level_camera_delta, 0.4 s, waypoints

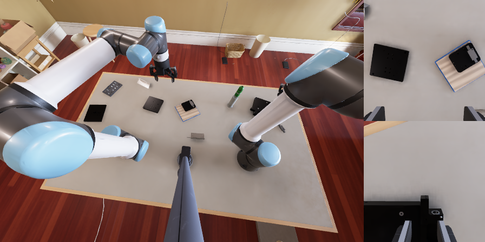R 733 716 545, 0 100 0, 90 0 -43, 31. L -99 541 517, 0 100 0, 99 0 -12, 85. Camera 842, 0 91 42, 100 0 0

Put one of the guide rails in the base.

R500577499 L500500500
